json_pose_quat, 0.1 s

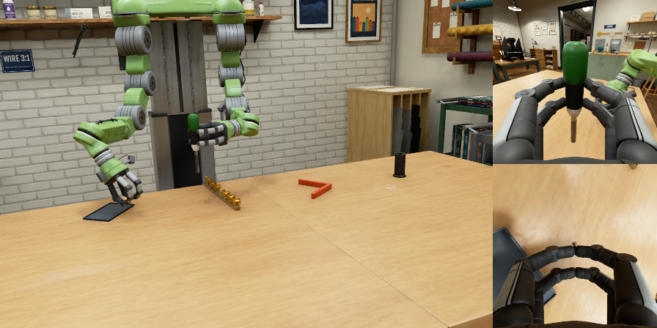R 523 -305 807, 36 42 -83, 77 38 52, 0, tips 19 -6 130, 18 7 130, -18 6 130, -18 -6 130. L 548 -96 996, 46 -89 0, -89 -46 0, 22, tips 19 18 145, 18 -20 145, -18 -20 146, -18 18 146. Base. Camera 1858 -417 1242, -91 34 -25, 36 93 -5
{"right": {"position": [0.523, -0.305, 0.807], "rotation": [0.051, 0.481, 0.828, 0.284], "gripper": 0.000, "thumb": [0.019, -0.006, 0.130], "index": [0.018, 0.007, 0.130], "middle": [-0.018, 0.006, 0.130], "ring": [-0.018, -0.006, 0.130]}, "left": {"position": [0.548, -0.096, 0.996], "rotation": [0.366, 0.606, -0.366, 0.604], "gripper": 0.022, "thumb": [0.019, 0.018, 0.145], "index": [0.018, -0.020, 0.145], "middle": [-0.018, -0.020, 0.146], "ring": [-0.018, 0.018, 0.146]}, "base": [0.000, 0.000, 0.000]}

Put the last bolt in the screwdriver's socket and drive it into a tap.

{"right": {"position": [0.522, -0.286, 0.808], "rotation": [0.036, 0.521, 0.783, 0.337], "thumb": [0.019, -0.002, 0.127], "index": [0.018, 0.000, 0.126], "middle": [-0.018, -0.003, 0.125], "ring": [-0.018, 0.003, 0.125]}, "left": {"position": [0.548, -0.096, 0.997], "gripper": 0.007, "thumb": [0.019, -0.012, 0.128], "index": [0.016, 0.024, 0.117], "middle": [-0.020, 0.026, 0.116], "ring": [-0.020, -0.026, 0.117]}}
